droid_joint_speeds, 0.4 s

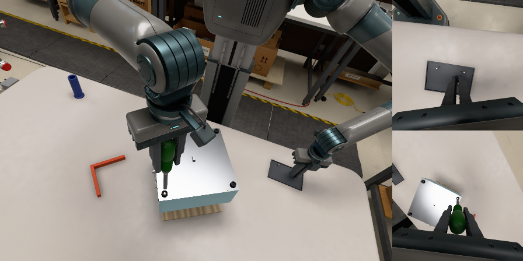R joints 92 11 -86 70 -90 94 11, 702 -16 380, 0 0 -100, 74 -67 0, 35. L joints 34 73 -81 117 54 -60 -113, 348 429 20, -3 -1 -100, -24 97 0, 8. Torso joints 841. Base. Camera 932 75 805, -62 -11 -77, -32 94 13

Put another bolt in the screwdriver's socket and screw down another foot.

[0.00, 0.00, 0.00, 0.00, 0.00, 0.00, 0.00, 0.81, 0.00, 0.00, 0.00, -0.01, 0.00, 0.01, 0.00, 0.93, 0.000, 0.000, 0.000, 0.000]
